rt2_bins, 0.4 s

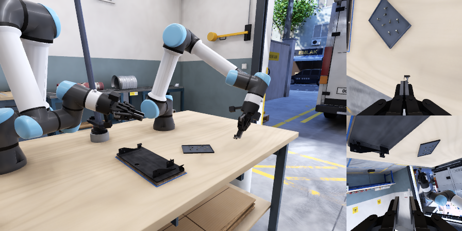R 414 -7 212, 60 72 -35, -70 68 20, 19. L 614 429 93, -11 -42 -90, -16 90 -40, 0. Camera 1067 -408 379, -72 66 -22, 67 74 0

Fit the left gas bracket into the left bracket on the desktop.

0 131 151 129 138 203 65 199 104 64 144 161 192 204 255
